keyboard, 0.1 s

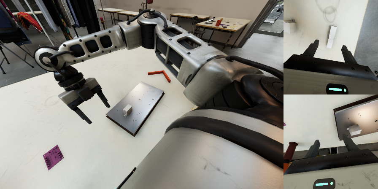R -167 309 203, 33 92 -21, 59 -2 81, 75. L -573 331 -106, 0 100 0, -89 -1 -45, 75. Base. Head -43 46. Camera 425, 0 72 69, 100 0 0

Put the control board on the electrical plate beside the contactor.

R> a18 r2 s14 i1 j2
